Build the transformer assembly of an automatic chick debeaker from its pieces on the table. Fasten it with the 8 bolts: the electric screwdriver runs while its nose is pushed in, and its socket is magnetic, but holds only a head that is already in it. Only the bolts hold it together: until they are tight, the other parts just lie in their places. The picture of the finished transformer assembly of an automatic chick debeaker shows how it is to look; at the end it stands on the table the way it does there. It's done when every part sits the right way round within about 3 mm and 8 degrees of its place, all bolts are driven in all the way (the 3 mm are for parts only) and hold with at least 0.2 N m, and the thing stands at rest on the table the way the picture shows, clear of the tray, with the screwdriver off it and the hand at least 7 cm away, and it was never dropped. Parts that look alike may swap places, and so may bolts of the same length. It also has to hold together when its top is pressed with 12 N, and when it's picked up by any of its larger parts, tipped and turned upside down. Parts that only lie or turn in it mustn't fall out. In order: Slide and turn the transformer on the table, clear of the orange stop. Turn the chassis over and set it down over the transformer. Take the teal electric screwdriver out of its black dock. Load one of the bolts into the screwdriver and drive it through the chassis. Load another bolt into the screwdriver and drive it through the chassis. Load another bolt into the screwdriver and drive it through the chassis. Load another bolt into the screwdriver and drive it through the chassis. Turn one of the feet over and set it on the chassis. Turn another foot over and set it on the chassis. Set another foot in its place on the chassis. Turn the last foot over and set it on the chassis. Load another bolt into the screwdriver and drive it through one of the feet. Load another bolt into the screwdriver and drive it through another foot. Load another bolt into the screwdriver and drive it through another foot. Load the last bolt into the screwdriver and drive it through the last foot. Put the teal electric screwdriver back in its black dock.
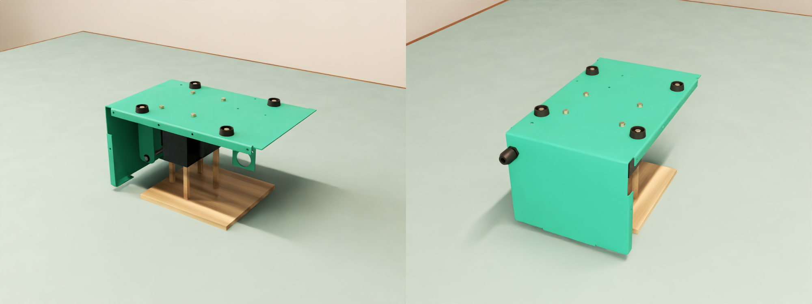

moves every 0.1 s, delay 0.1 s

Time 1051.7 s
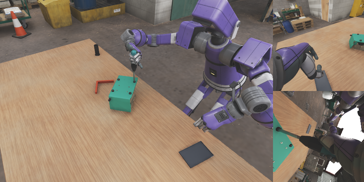C540 R491642471461537415592505460000t564596578i521531578m505527566r489524553e532649568 L567648368490590542591491541013t518473606i518434608m506456575r490460566e655645368

R502501499
hold
hold
hold
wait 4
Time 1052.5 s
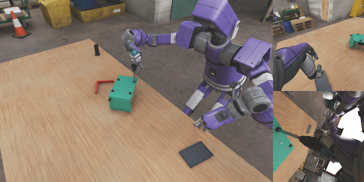C540 R491642471461537415592505460000t565596578i521531578m505527566r489524553e532649569 L567648368490590542591491541013t518473606i518434608m506456575r490460566e655645368

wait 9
R500501500
R500502500
R500503500
R500504500
hold
hold
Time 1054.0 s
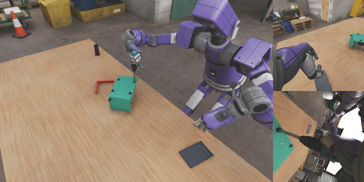C540 R491643471461537415592505460000t565596578i521531578m505527566r489524553e532649569 L567648368490590542591491541013t518473606i518434608m506456575r490460566e655645368

hold
hold
R500503499
hold
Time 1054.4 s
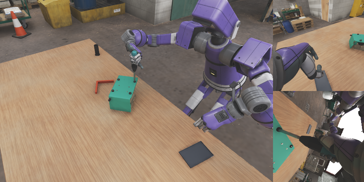C540 R491643471461537416592505460000t564596578i521531578m505527566r489524553e532649569 L567648368490590542591491541013t518473606i518434608m506456575r490460566e655645368

hold
hold
hold
hold
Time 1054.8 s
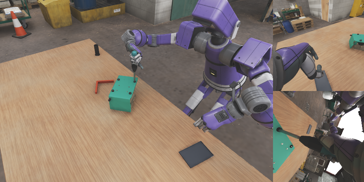C540 R491643471461537416592505460000t564596578i521531578m505527566r489524553e532649569 L567648368490590542591491541013t518473606i518434608m506456575r490460566e655645368

hold
hold
hold
hold
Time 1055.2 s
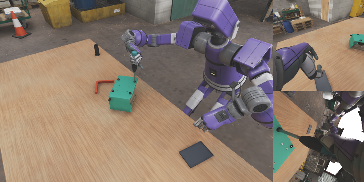C540 R491643471461537416592505460000t564596578i521531578m505527566r489524553e532649569 L567648368490590542591491541013t518473606i518434608m506456575r490460566e655645368

hold
hold
hold
hold
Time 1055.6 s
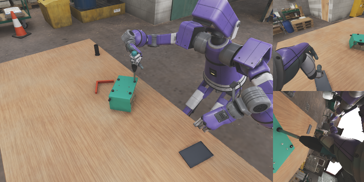C540 R491643471461537416592505460000t564596578i521531578m505527566r489524553e532649569 L567648368490590542591491541013t518473606i518434608m506456575r490460566e655645368

hold
hold
hold
hold
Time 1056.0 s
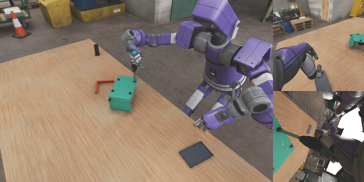C540 R491643471461537416592505460000t565596578i521531578m505527566r489524553e532649569 L567648368490590542591491541013t518473606i518434608m506456575r490460566e655645368

hold
hold
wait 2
R500502500
R500504500
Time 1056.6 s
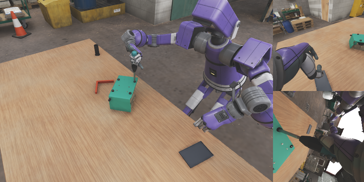C540 R491643471461537416592505460000t565596578i521531578m505527566r489524553e532649569 L567648368490590542591491541013t518473606i518434608m506456575r490460566e655645368

hold
R500504500
hold
hold
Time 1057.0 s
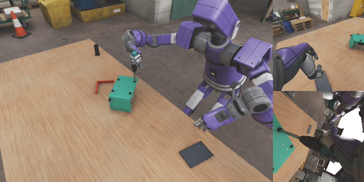C540 R491644471461537416592505460000t564596578i521531578m505527566r489524553e532649569 L567648368490590542591491541013t518473606i518434608m506456575r490460566e655645368

R499503499
hold
hold
hold
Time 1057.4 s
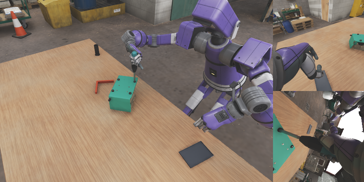C540 R491644471461537416592505460000t565596579i521531578m505527566r489524553e532649569 L567648368490590542591491541013t518473606i518434608m506456575r490460566e655645368

hold
hold
hold
hold
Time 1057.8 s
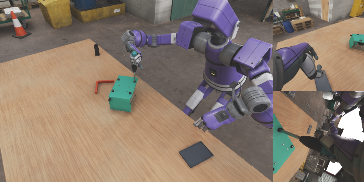C540 R491644471461537416592505460000t564596579i521531578m505527565r488524554e532649569 L567648368490590542591491541013t518473606i518434608m506456575r490460566e655645368

R500502499
R500500499
R500498499
R500498499
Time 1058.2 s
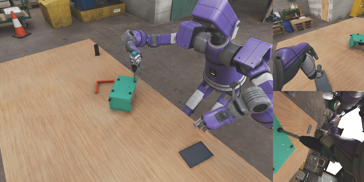C540 R491644471461537416592505460000t564596579i521531578m505526565r488524554e532649569 L567648368490590542591491541013t518473606i518434608m506456575r490460566e655645368

R500498499
hold
hold
R500499500
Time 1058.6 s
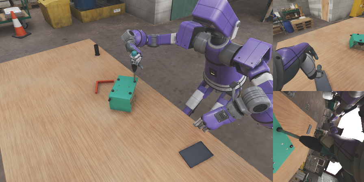C540 R491643471461537415592505460000t565596579i521531578m505526565r489524554e532649569 L567648368490590542591491541013t518473606i518434608m506456575r490460566e655645368

hold
hold
hold
hold
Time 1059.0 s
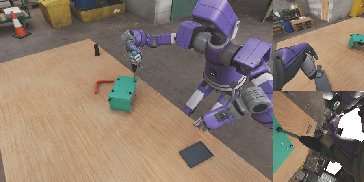C540 R491643471461537415592505460000t565596578i521531578m505526565r489524554e532649569 L567648368490590542591491541013t518473606i518434608m506456575r490460566e655645368

hold
hold
hold
hold
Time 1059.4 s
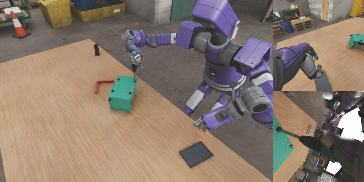C540 R491643471461536415592505460000t565596578i521531578m505527565r489524554e532649569 L567648368490590542591491541013t518473606i518434608m506456575r490460566e655645368

hold
hold
hold
hold
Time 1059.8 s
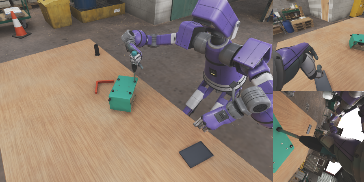C540 R491643471461536415592505460000t565596578i521531578m505527565r489524554e532649569 L567648368490590542591491541013t518473606i518434608m506456575r490460566e655645368

hold
hold
hold
hold
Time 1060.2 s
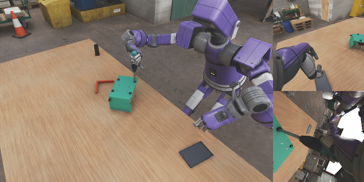C540 R491643471461536415592505460000t565596578i521531578m505527565r489524554e532649569 L567648368490590542591491541013t518473606i518434608m506456575r490460566e655645368

hold
hold
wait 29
R500496500
R501490500
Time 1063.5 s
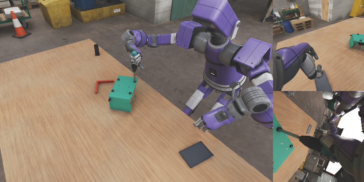C540 R491643471461537415592505460000t565596578i521531578m505527565r489524554e532649569 L567648368490590542591491541013t518473606i518434608m506456575r490460566e655645368

R501484500e496490502
R501481500 Le502497499
R500477501
R501474501
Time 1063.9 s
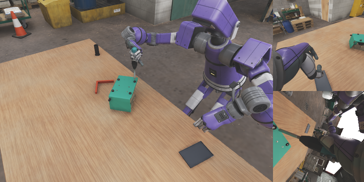C540 R491636471461536415592505460000t565596578i521531578m505527565r489524554e531646569 L567648368490590542590491542013t518473606i518434608m506456575r490460566e655645368

R501481501
hold
R500498500
hold
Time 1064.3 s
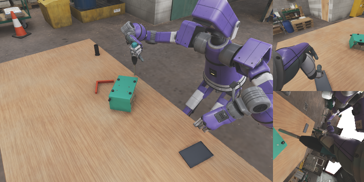C540 R491630471461536415592505460000t565596578i521531578m505526565r489524554e529642568 L567648368490590542591491541013t518473606i518434608m506456575r490460566e656644368

hold
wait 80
B500497500
B500494500
B500492500
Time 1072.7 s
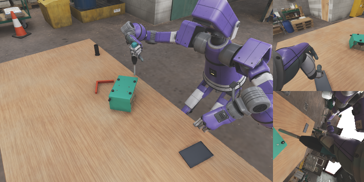C540 R491630471461536415592505460000t565596578i521531578m505527565r489524554e528642569 L567648369490590542591491541013t518473606i518434608m506456575r490460566e655644368

B500490500
B500487500
B500485500
B500483500
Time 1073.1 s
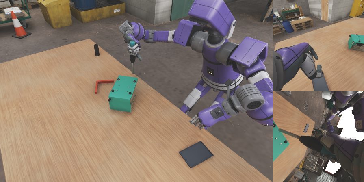C540 R488630476461536415592505460000t565596578i521531578m505526565r489524554e526642572 L564648373490590542591491541013t518473606i518434608m506456575r490460566e653644372

B499480501
B499478501
B500476500
B500473500
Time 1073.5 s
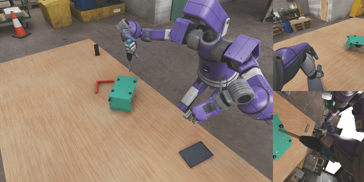C540 R483630483461536415592505460000t565596578i521531578m505526565r489524554e521642579 L559648380490590542590491542013t518473606i518434608m506456575r490460566e648644379

B500471500
B499470500
B499468500
B500467501
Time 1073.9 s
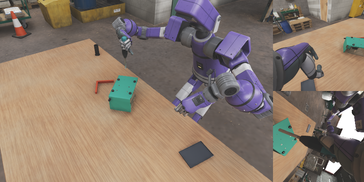C540 R475630493461536415592505460000t565596578i521531578m505526565r489524554e513642589 L551648390490590542590491542013t518473606i518434608m506456575r490460566e641644389

B500466501
B500464501
B499463500
B499463500
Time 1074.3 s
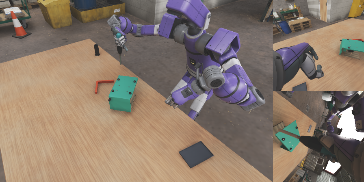C540 R466630505462536415592505461000t565596578i521531578m505526565r489524554e504642601 L542648403490590542590491542013t518473606i518434608m506456575r490460566e632644401

B499462500
B500461501
B500461501
B500460501
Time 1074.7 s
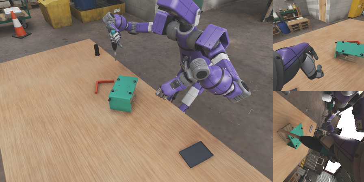C540 R456630519462536415592505461000t565596578i521531578m505526565r489524554e494642614 L532648416490590542590491542013t518473606i518434608m506456575r490460566e622644414

B499460500
B499460500
B499460500
B500461501
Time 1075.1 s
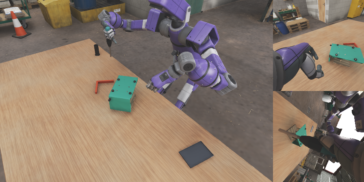C540 R445630532462536415592505461000t565596578i521531578m505526565r489524554e483642628 L522648430490590542590491542013t518473606i518434608m506456575r490460566e612644428

B500462501
B500463500
B499464500
B499465501
